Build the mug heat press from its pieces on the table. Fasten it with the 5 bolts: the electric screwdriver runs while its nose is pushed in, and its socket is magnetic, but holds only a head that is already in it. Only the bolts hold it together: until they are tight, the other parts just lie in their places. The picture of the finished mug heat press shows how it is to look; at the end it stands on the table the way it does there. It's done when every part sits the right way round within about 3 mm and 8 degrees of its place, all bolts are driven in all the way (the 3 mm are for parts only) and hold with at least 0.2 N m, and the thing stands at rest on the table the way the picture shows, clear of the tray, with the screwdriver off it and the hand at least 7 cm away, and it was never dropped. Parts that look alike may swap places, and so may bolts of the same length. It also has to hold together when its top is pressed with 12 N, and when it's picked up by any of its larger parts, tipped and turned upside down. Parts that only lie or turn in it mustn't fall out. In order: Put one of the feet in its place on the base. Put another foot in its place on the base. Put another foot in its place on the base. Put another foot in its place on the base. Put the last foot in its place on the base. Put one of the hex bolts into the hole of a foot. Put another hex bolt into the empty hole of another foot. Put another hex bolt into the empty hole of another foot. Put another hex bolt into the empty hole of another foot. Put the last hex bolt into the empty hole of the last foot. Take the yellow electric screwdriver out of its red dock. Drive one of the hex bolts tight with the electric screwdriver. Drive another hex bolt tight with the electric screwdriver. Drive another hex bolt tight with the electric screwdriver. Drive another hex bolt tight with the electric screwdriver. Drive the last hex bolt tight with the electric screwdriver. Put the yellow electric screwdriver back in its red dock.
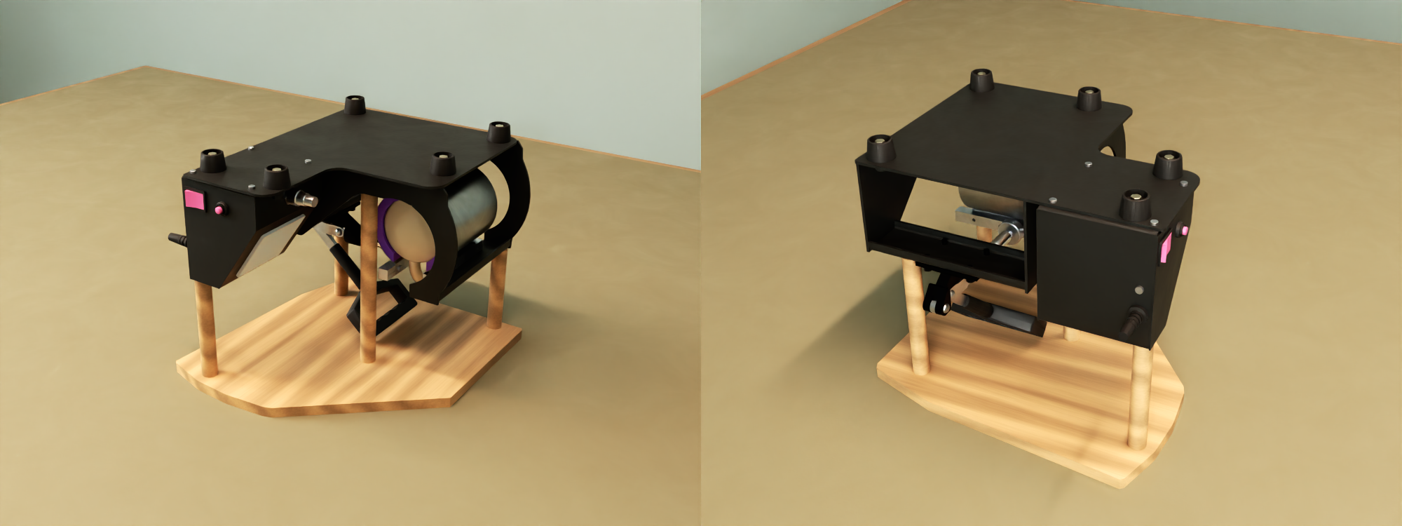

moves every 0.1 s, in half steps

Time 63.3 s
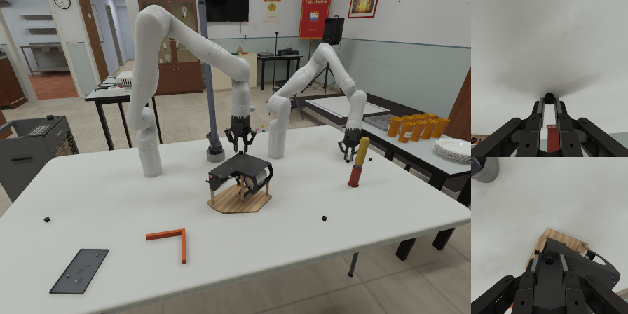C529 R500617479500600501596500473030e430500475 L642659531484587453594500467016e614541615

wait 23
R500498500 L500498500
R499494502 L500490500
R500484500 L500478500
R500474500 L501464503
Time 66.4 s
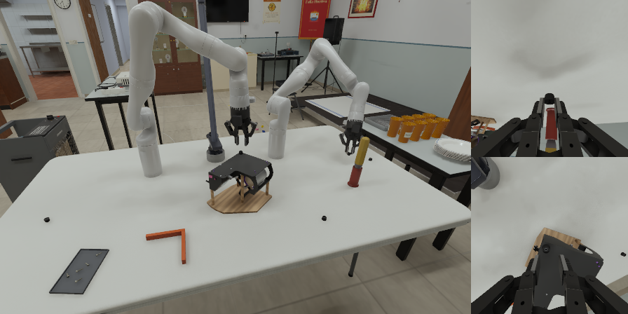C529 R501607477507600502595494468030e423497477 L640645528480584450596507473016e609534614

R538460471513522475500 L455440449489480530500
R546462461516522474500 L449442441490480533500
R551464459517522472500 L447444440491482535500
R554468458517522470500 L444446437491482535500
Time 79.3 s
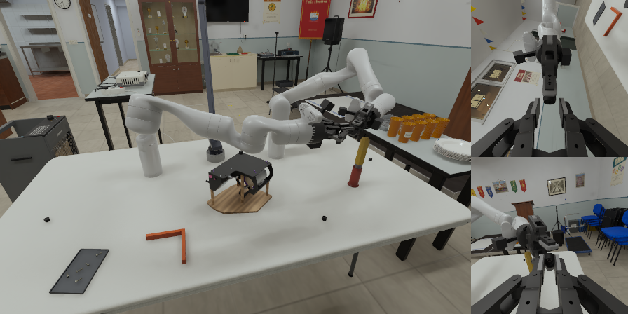C529 R583574431594509534532513406015e431557417 L589575432434498424487599509030e641543565

R491500495 L513502505
R477502494 L528502510
R463504495 L541504517501502498500
R449508499499500508500 L551510523503506491500
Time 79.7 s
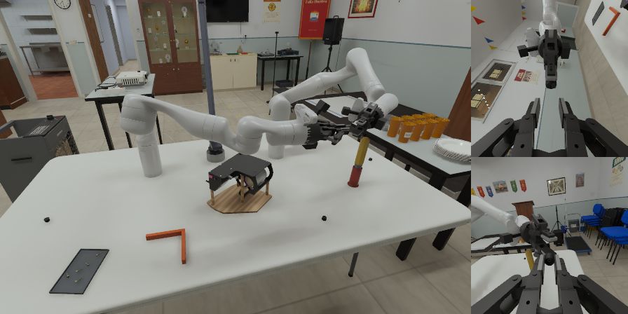C529 R578575430594509533532513406015e426557415 L594576435434499425487599509030e641543566

R440512506498500518500 L561518531507510481500
R429516513494500528500 L569528538508514473500
R421524514492500533500 L573538546509516469500
R414524509493502538500 L575546551512518468500
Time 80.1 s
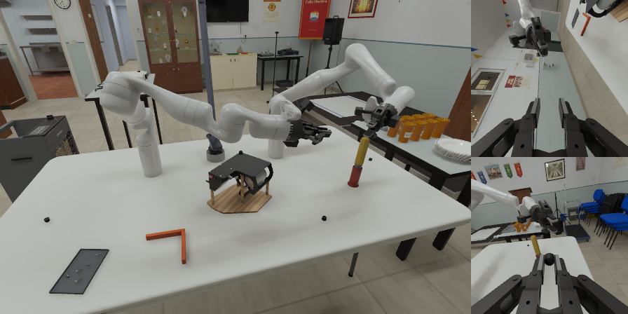C529 R564578432591526532529515406015e416540419 L608581443429514430505599515030e638538565

R412526508493502538500 L576550553512520468500
R412524513493502538500 L576552555512520466500e506506477
R412526515492502540500 L575552557512520466500
R411524516492504540500 L575552557510520465500
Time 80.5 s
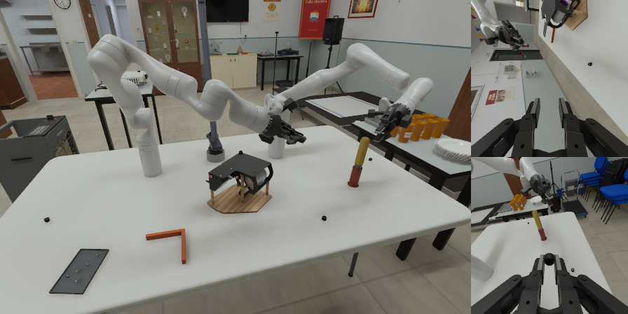C529 R545583434582550529523518404015e409519434 L625591455427536442530593520030e639538562

R411528516492504540500 L574554559510520467500
R411530516493504538500 L574556561512520468500
R409530516491504537500 L570556564512520466500
R409530516490504539500 L566556564512520466500
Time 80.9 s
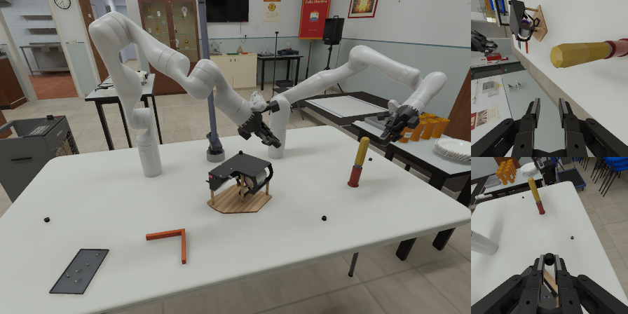C529 R526589437567571522514517403015e406505451 L640603467431557455554582521030e640539557

R409530516490504539500 L566556571512518466500
R408530513490504539500 L558556570512520466500
R408530513490504539500 L557556572510520465500
R410530514490506539500 L551556576510518465500
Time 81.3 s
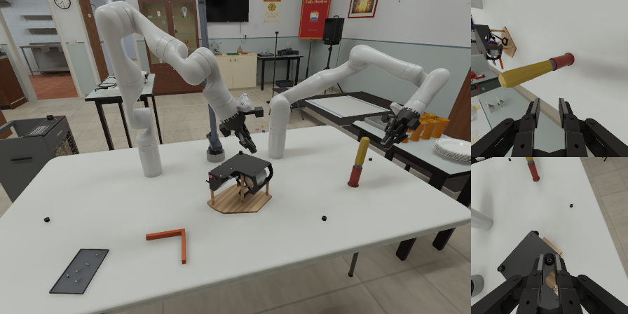C529 R507596440546588515506514401015e406498464 L653614482442575468574565518030e639538557

R414532515489506536500 L546556585512518466500
R414534513489506536500 L539554587512518466500e479474533
R416536514488506538500 L535554590512518466500
R421534514487506536500 L534554589510518465500
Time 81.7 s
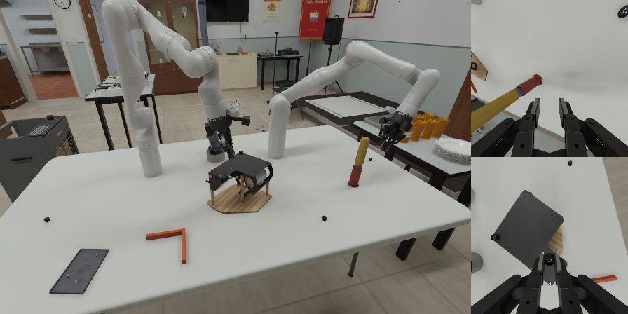C529 R489603443523597507499507400015e408494473 L662626501458589481589544512030e636534563

R423534512488504534500 L532552588510518465500
R437536509490504528500 L532556593510518465500
R454540509492504523500 L533554591510518465500
R476536508495502515500 L529554583510518467500
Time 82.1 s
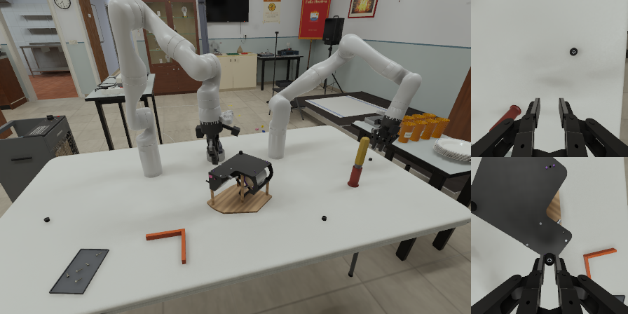C529 R475611445503600499494499400015e411494477 L668638519479597492598521501030e629527571

R490530505 L527554578510516467500
R497518501 L523552566508514473500e480486525
L518550551508510479500
R502500501 L511542529505506487500
